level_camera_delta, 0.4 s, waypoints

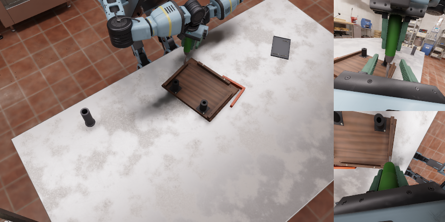R 106 1014 912, -5 100 2, -93 -5 36, 33. L 121 1047 950, -36 1 -93, -93 4 36, 60. Base. Camera 1961, 1 88 48, 100 -1 0

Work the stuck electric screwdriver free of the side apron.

R501500499499500495491 L500500500 B500500500
